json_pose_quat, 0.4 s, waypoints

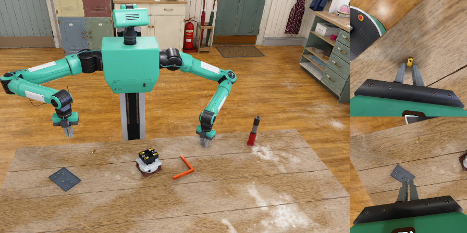R 489 -329 252, -1 0 -100, 0 100 0, 7. L 368 422 12, -1 1 -100, 72 70 0, 20. Base. Camera 1636 -33 1166, -80 16 -58, 16 98 5
{"right": {"position": [0.489, -0.329, 0.252], "rotation": [0.003, 0.000, -1.000, -0.001], "gripper": 0.007}, "left": {"position": [0.368, 0.422, 0.012], "rotation": [0.005, -0.389, -0.921, -0.002], "gripper": 0.020}, "base": [0.000, 0.000, 0.000]}

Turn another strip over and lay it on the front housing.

{"right": {"position": [0.489, -0.328, 0.252], "gripper": 0.008}, "left": {"position": [0.368, 0.422, 0.011], "rotation": [0.002, -0.390, -0.921, -0.002], "gripper": 0.007}}
